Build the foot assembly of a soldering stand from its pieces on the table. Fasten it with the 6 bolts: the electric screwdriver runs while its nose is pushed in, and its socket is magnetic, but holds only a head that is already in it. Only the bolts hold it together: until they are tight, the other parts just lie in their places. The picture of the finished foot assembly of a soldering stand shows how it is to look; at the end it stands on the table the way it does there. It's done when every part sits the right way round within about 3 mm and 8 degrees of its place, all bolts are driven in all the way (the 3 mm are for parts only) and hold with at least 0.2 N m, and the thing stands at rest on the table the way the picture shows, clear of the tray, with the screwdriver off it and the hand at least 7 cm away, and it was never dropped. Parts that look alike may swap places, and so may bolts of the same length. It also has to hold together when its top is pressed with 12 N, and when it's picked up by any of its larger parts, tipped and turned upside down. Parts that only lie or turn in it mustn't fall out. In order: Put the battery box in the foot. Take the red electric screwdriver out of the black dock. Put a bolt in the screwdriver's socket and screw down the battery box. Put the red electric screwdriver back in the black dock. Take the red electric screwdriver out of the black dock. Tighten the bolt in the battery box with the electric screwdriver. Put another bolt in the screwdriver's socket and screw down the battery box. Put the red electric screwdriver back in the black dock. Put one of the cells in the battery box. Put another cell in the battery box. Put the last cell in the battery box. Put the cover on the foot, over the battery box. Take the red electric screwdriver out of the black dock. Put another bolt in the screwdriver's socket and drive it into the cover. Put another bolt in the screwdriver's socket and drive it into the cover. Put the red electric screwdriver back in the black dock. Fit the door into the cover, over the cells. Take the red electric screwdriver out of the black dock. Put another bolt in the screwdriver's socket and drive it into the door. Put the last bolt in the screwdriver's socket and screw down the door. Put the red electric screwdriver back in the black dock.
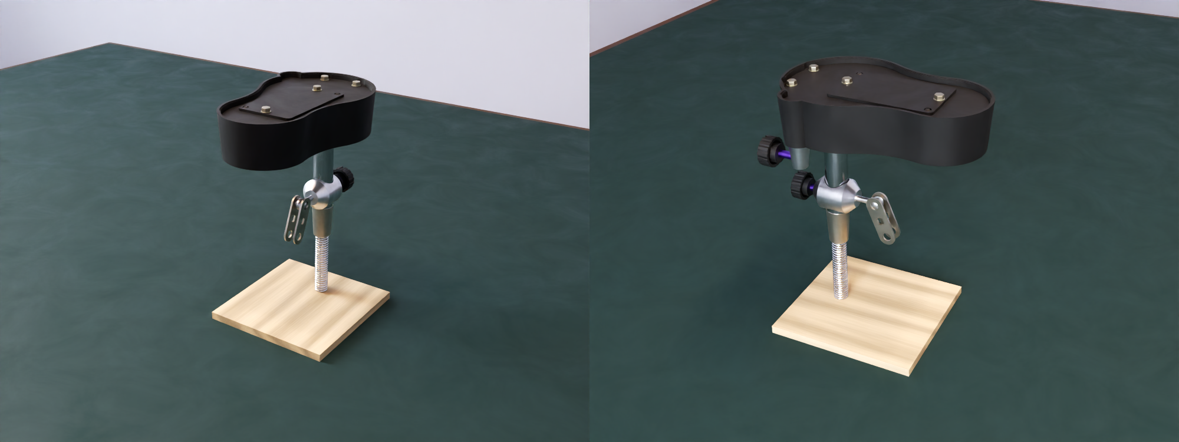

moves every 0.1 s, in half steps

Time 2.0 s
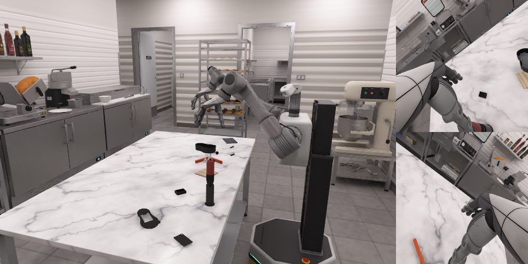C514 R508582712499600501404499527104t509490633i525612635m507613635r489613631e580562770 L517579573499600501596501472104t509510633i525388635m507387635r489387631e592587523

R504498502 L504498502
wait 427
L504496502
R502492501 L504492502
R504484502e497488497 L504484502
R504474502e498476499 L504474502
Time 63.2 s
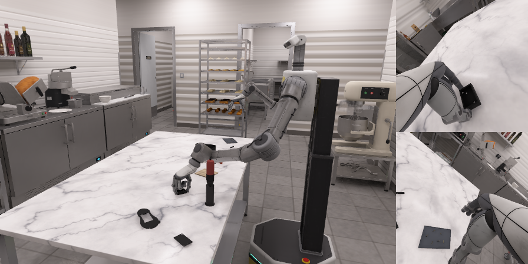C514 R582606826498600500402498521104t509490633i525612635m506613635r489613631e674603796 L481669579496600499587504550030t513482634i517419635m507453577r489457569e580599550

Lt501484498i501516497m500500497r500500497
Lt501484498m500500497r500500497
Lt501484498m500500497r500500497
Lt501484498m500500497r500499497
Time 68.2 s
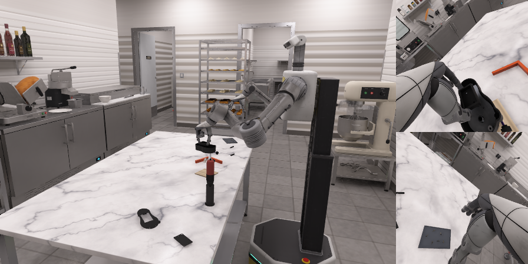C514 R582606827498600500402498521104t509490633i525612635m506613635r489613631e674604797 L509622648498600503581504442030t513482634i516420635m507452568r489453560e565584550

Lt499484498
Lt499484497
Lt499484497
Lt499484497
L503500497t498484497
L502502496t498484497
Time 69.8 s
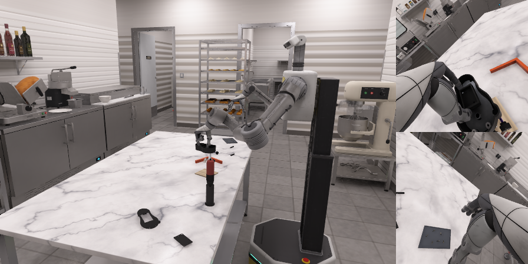C514 R582606827498600500402498521104t509490633i525612635m506613635r489613631e674604797 L509628647499600504580503440030t513483634i516420635m507452568r489453560e567586550

Lt498484497
Lt498484497
Lt498484497
Lt498484497
Lt498484497
Lt498484498
Lt498484498
Lt498484497
Lt498483497
Lt498483497
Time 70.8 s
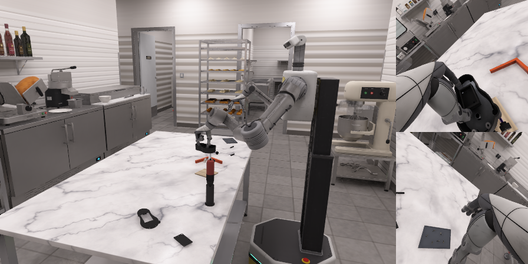C514 R582606827498600500402498521104t509490633i525612635m506613635r489613631e674604797 L509628647499600504580503440030t513483634i516420635m507452568r489453560e567586550

L501502498t498484497
L501504498t498484497
L503504499t498484497
L503504499t498484497
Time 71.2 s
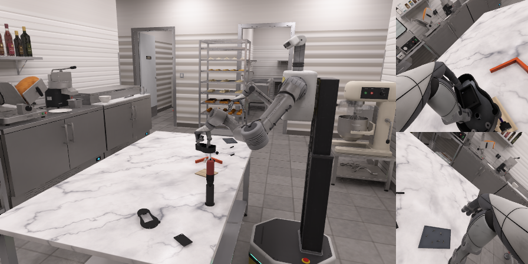C514 R582606827498600500402498521104t509490633i525612635m506613635r489613631e674604797 L509628647499600504580503440030t513483634i516420635m507452568r489453560e567587550

Lt498484497
L501502498t498484497
Lt498484497
Lt498484498
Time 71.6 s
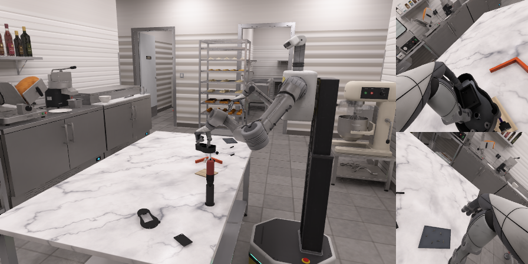C514 R582606827498600500402498521104t509490633i525612635m506613635r489613631e674604797 L509629647499600504580503440031t513483633i516420635m507452568r489453560e567587550

Lt498483498
Lt498483498
Lt498483497
Lt498483497
Lt498483497
Lt498483497
Lt497483497
Lt497483497
Lt497483497
Lt497483497
Lt497483497
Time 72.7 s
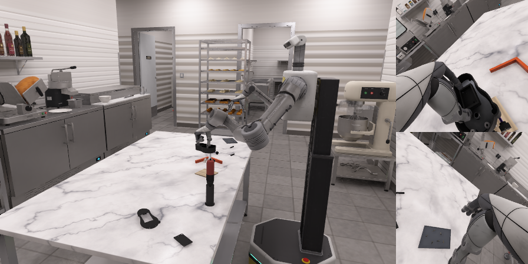C514 R582606827498600500402498521104t509490633i525612635m506613635r489613631e674604797 L509629647499600504580503440030t513483634i516420635m507452568r489453560e567587550

L503498497t497483497
L503496499t497483497
L503494499t497484497i502515497
Lt497483497
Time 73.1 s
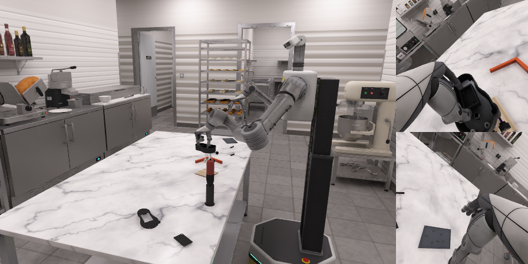C514 R582606827498600500402498521104t509490633i525612635m506613635r489613631e674604797 L509629647499600504580503440030t513483634i516420635m507452568r489453560e567587550

Lt497483497
Lt498484497
Lt498484497
Lt498484497
Lt498484497
Lt498484497
Lt498484497
Lt498484497
Lt498484497
Lt498484497
Lt498484497
Lt498484497
Lt498484497
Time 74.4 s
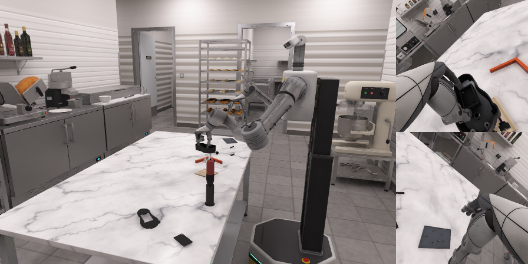C514 R582606827498600500402498521104t509490633i525612635m506613635r489613631e674604797 L509628647499600504580503440030t513483633i517420635m507452568r489453560e567587550

Lt498484497
L503500499t498484498
L503502499t498484498
L501502498t498484498
L501502498t498483497
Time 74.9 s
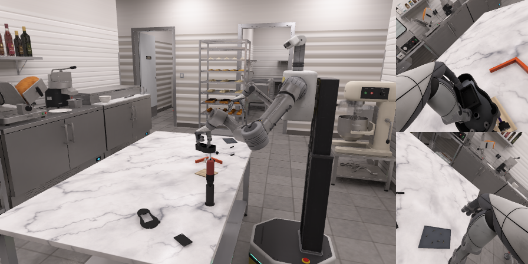C514 R582606827498600500402498521104t509490633i525612635m506613635r489613631e674604797 L509629647499600504580503440031t513483634i517420635m507452568r489453560e567587550

Lt498483497
Lt498483497
Lt498484497
Lt498484497
Lt498484497
Lt498484497
Lt498484497
Lt498484497
Lt498484497
Lt498484497
Lt498484497
Lt498484498
Lt498484498
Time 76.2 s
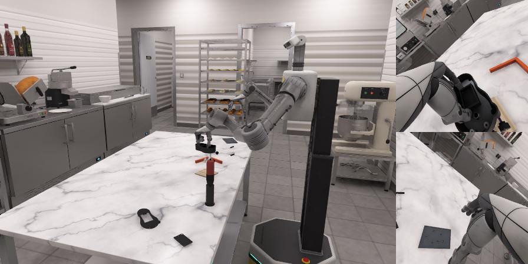C514 R582606827498600500402498521104t509490633i525612635m506613635r489613631e674604797 L509629647499600504580503440030t513482634i517420635m507452568r489453560e567587550

Lt498485498i501514498
Lt499493499i501506499
Lt500500499i501500500
Lt500501500i500499500
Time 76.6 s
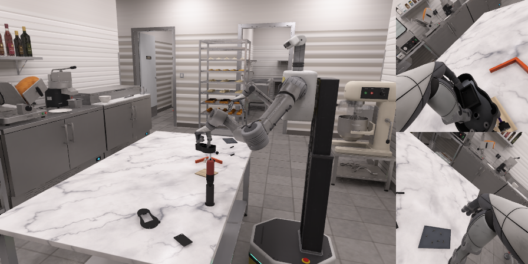C514 R582606827498600500402498521104t509490633i525612635m506613635r489613631e674604797 L509629647499600504580503440032t513483634i517419635m507452568r489453560e567587550

Lt500501500
Lt500501500
Lt500502500i500499500
Li500498500
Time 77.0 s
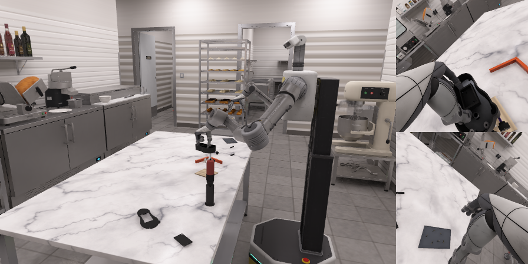C514 R582606827498600500402498521104t509490633i525612635m506613635r489613631e674604797 L509629647499600504580503440034t513485633i517418635m507452568r489453560e567587550

hold
Lt500499500i500497500m500501505r500502504
Lm500500506r500501505
Lm500500506r500501506
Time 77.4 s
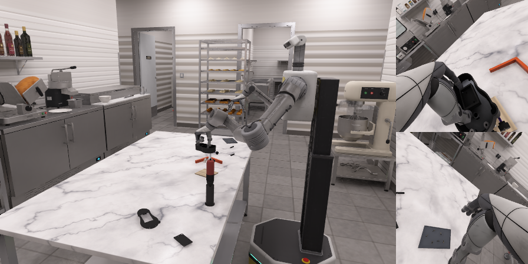C514 R582606827498600500402498521104t509490633i525612635m506613635r489613631e674604797 L509629647499600504580503440035t513485634i517415635m507452572r489455564e567587550

Lm500500506r500501506
L503496497m500501505r500501505
L503492497m500501504r500502504
L501482494m500500502r500501502
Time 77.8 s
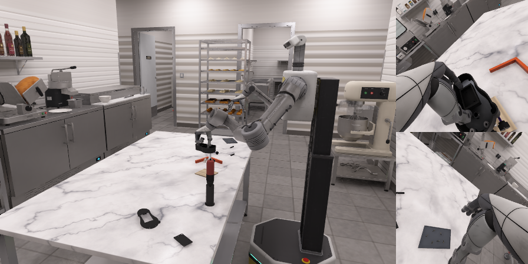C514 R582606827498600500402498521104t509490633i525612635m506613635r489613631e674604797 L509629647499600504580503440035t513485634i517414635m507453579r489456570e567587550

L496468489
L494462484
L490462482
L494474489
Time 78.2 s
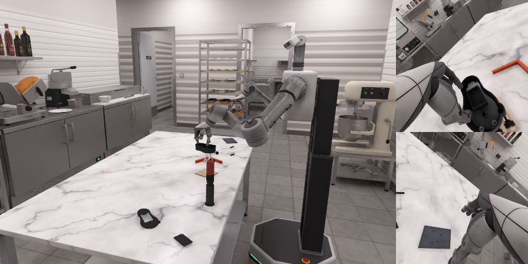C514 R582606827498600500402498521104t509490633i525612635m506613635r489613631e674604797 L508622644499600504580503440035t513485634i517414635m507453580r489457571e566582547

L498488495
hold
L501498498
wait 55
Li500499500
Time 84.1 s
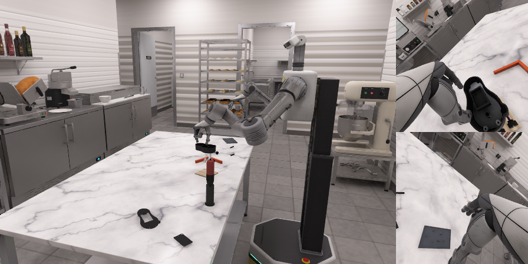C514 R582606827498600500402498521104t509490633i525612635m506613635r489613631e674604797 L507620644499600504580503440035t513485634i517414635m507453580r489457571e565581547

Lt499504501i501494501m500500509r500501503
Lt498513502i504484502m499491531r500503520
Lt497520500i506482500m499462549r498480549
Lt497520498i507485499m500445541r498443555
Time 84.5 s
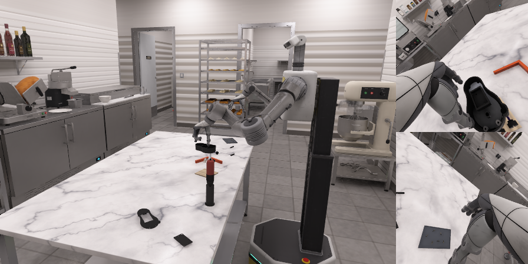C514 R582606827498600500402498521104t509490633i525612635m506613635r489613631e674604797 L507620644499600504580503440072t510501635i522396637m505430625r488449611e565581547

Li504489498m501453520r498430534
Lm501473504r502458509
Lm501485501r502482498
Lr501493499
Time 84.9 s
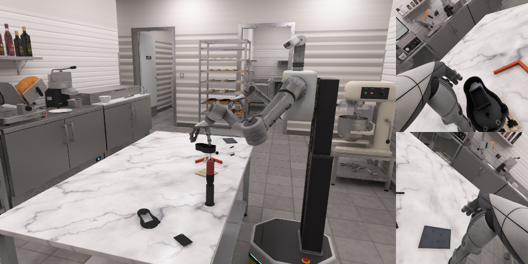C514 R582606827498600500402498521104t509490633i525612635m506613635r489613631e674604797 L507620644499600504580503440104t509510633i524388635m507389635r489391632e565581547

Lm500496500
Lt500499501i500501501m500501500r500499500
L501494494500498500500
L497486488502496501500t500498501m499500500r500500499
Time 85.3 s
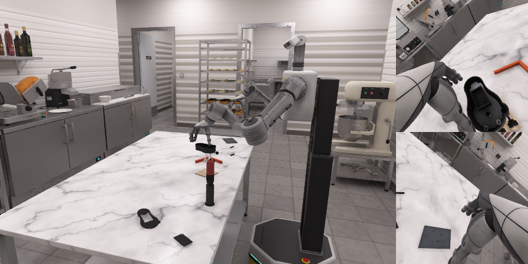C514 R582606827498600500402498521104t509490633i525612635m506613635r489613631e674604797 L507620643499600504581503441104t509509633i524389635m507389635r489388631e565580547

L491470476501492503500t501496501i500503501m500503500r500503500
L486454463503486503500t500495501i500504501m500501500r500506500
L483444446503480503500t500483503i500511502m500505500r500506500
L480442432503476503500t500466503i499519503m500509501
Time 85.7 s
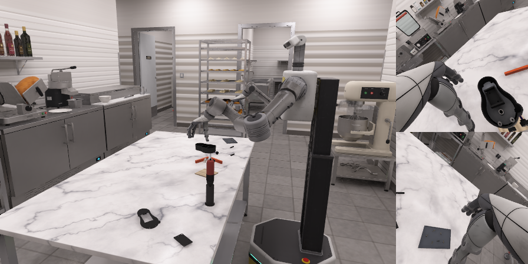C514 R582606827498600500402498521104t509490633i525612635m506613635r489613631e674604797 L504610635496600506587506451086t511497636i524398637m506392635r489394631e567575542

L481446419503474503500t500467501i499517502m500509500
L486454410501474503500t501463495i499520500m500512500r500502500e537442453
L492464402500472500500t498485496i500509499m500506500r500503500
L496472397500472500500t498514498i501502497m500515500r500520500
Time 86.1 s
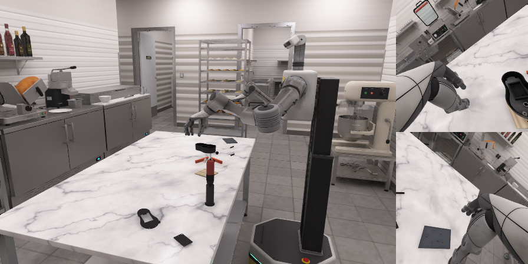C514 R582606826498600500402498521104t509490633i525612635m506613635r489613631e675603796 L501601615494600507595508469034t517462634i523419638m506405636r489398631e575563532

L502482393500472500500t496525500i502494498m500509500r500516500
L507488391498472499500t496523499i501491498m500502499r500507500
L515494395498474499500t498515499i500490499m500493499r500495500
L518500401498474499500m500494500
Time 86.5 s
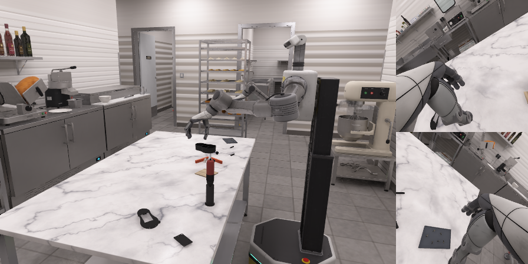C514 R582606826498600500402498521104t509490633i525612635m506613635r489613631e674603796 L502599593493600506599508488066t512490634i525408635m506408635r489407631e589550522

L523504405497474497500i500497500
L529506406497476497500
L533510407497476497500
L536514411495476496500
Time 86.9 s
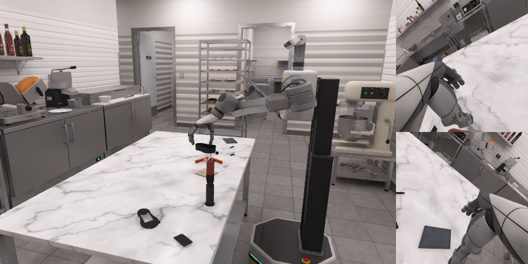C514 R582606826498600500402498521104t509490633i525612635m506613635r489613631e674603796 L508601574494600503600505506069t512492634i525406635m506406636r489406631e602539517

L534514414495478496500
L533514421497480497500
L531516431498482495500
L530518443497486497500
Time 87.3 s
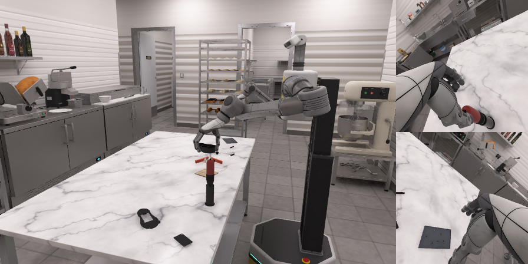C514 R582606826498600500402498521104t509490633i525612635m506613635r489613631e674603796 L514604558497600502598503519069t512492634i525406635m506406636r489406631e614543515

L523514460497490497500
L516508474496494498500
L510504487498496499500
hold
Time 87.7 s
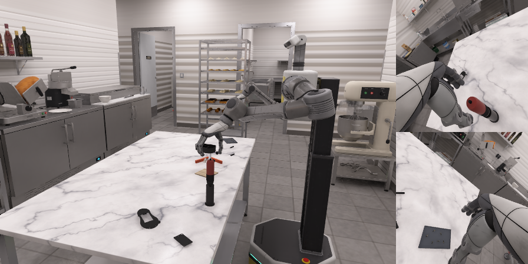C514 R582606826498600500402498521104t509490633i525612635m506613635r489613631e674603796 L517606553498600500597502523069t512492634i525406635m506406636r489406631e619546514

hold
hold
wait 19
L503506499
L503518499501500498500
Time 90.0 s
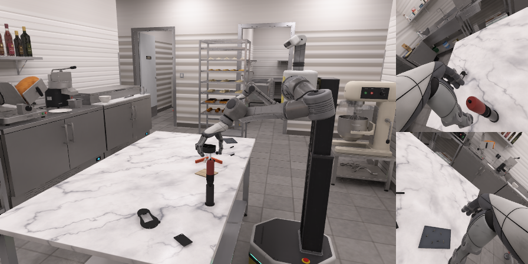C514 R582606826498600501402498521104t509490633i525612635m506613635r489613631e674603796 L517607553498600500597502523069t512492634i525406635m506406636r489406631e619546514

L503540499
L504562500t500499500i500501500r500501500
L505574502m500502500e494538504
L504576500500500500500t500499500m500501500
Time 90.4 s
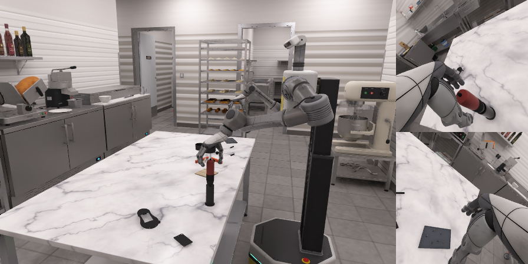C514 R582606826498600501402498521104t509490633i525612635m506613635r489613631e674604797 L517621553499600500597501523068t512491634i525407635m506407636r489407631e618551515

L503566499t501496500i500504500m500504500r500504500
R502498501 L501552498t500498500i500501500m500501500r500506500
L501536498t501486499i500508500m500504499r500506500
L501524498t502469495i499517498m500509498
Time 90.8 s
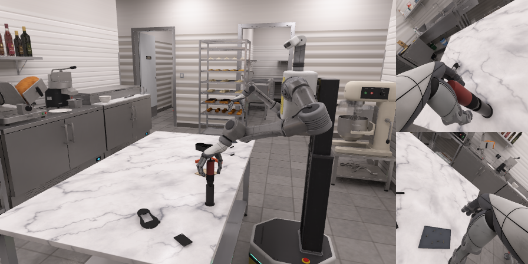C514 R582606826498600501402498521104t509490633i525612635m506613635r489613631e674604797 L517631553499600500597500523053t513482633i525413635m506411635r489413631e618560516

L502512501t504455487i498527495m500515497
Lt498509502i501497501m500501501
Lt497519503i501493501m500496502
L501500498t496522502i501492501m500494502
